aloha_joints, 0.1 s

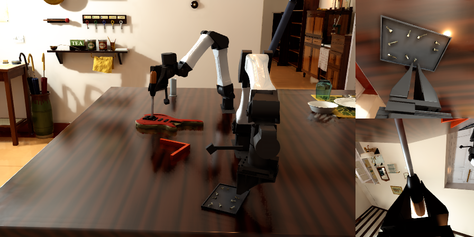R joints 29 12 125 -42 50 -5, 435 31 930, 36 93 -6, -93 35 -3, 29. L joints -88 35 79 66 88 72, 123 700 792, 3 -1 -100, -34 -94 0, 10. Camera 263 1599 1262, 4 -96 -28, -100 -4 1
[-1.531, 0.610, 1.386, 1.159, 1.540, 1.264, 0.14, 0.508, 0.201, 2.174, -0.730, 0.873, -0.080, 0.39]

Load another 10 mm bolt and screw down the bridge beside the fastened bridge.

[-1.531, 0.616, 1.389, 1.151, 1.540, 1.264, 0.14, 0.508, 0.201, 2.174, -0.730, 0.873, -0.080, 0.26]
